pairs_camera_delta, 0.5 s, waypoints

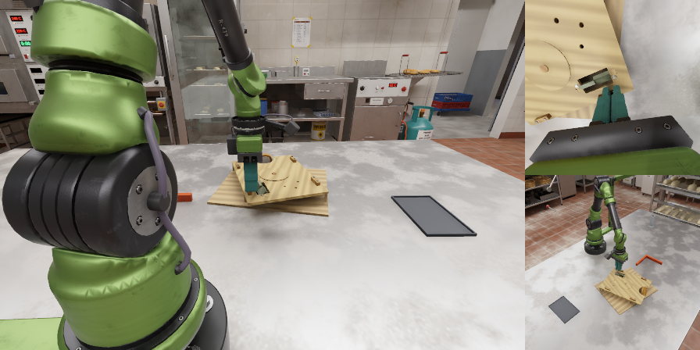R -25 22 551, 2 90 43, 4 42 -90, 6. Camera 314, -1 -90 -43

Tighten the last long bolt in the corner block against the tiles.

position x=-2 y=+2 z=-4 rotation rx=+0.5 ry=+40.0 rz=+18.7 grip=-1
